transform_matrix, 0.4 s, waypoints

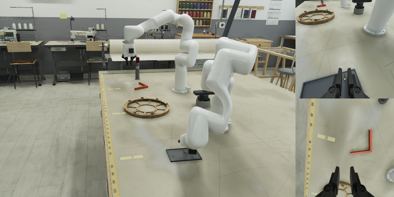R 469 -431 231, 0 0 -100, -97 -25 0, 24. L 318 549 55, -24 -78 -57, -96 29 0, 12. Camera 728 1463 645, -20 -91 -35, -98 21 2
right matrix: 0.254 -0.967 0.004 0.469 -0.967 -0.254 0.003 -0.431 -0.001 -0.005 -1.000 0.231; gripper: 0.024
left matrix: -0.165 -0.956 -0.241 0.318 -0.549 0.292 -0.783 0.549 0.820 0.003 -0.573 0.055; gripper: 0.012

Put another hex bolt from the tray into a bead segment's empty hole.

left matrix: -0.168 -0.955 -0.243 0.316 -0.550 0.296 -0.781 0.551 0.818 0.003 -0.575 0.049
